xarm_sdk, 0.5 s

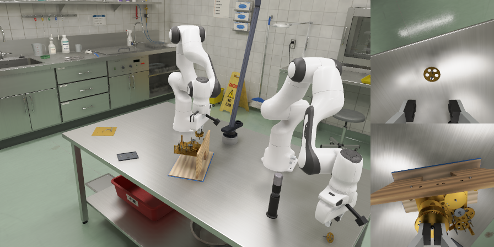R 348 28 196, 2 1 -100, 94 33 2, 4. L 446 777 97, 0 0 -100, 96 -27 0, 45. Camera 1508 967 858, -68 -62 -39, -68 73 3
right.set_servo_cartesian([348.3, 27.6, 195.9, 178.7, -0.4, 109.2])
right.set_gripper_position(40)
left.set_servo_cartesian([446.1, 776.9, 97.3, -179.9, 0.1, 74.5])
left.set_gripper_position(476)

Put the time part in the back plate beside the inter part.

right.set_servo_cartesian([346.3, 29.5, 171.0, 178.4, 1.1, 108.6])
right.set_gripper_position(1)
left.set_servo_cartesian([446.2, 776.7, 97.1, -179.9, 0.1, 74.5])
